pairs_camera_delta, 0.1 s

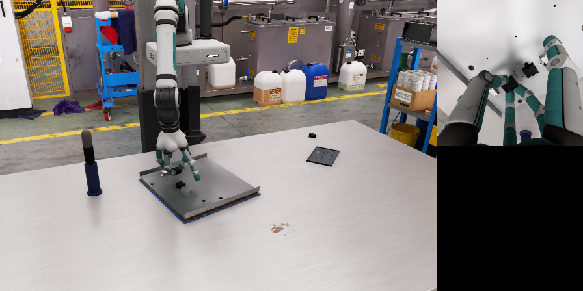R -145 80 1282, 5 88 47, -82 31 -49, 17, tips 0 -17 146, 89 -29 145, 10 13 146, -10 13 146, -95 -31 143. Base. Camera 650, 0 -91 -40

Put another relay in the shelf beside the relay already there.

position x=-1 y=+20 z=-9 rotation rx=-0.3 ry=-0.1 rz=-0.4 grip=-15 thumb thumb_x=+0 thumb_y=+14 thumb_z=-8 index index_x=+0 index_y=+0 index_z=+0 middle middle_x=-2 middle_y=-9 middle_z=-4 ring ring_x=+1 ring_y=-8 ring_z=-3 little little_x=-4 little_y=-2 little_z=-4 | base forward=+0 left=+0 turn_left=+0.0
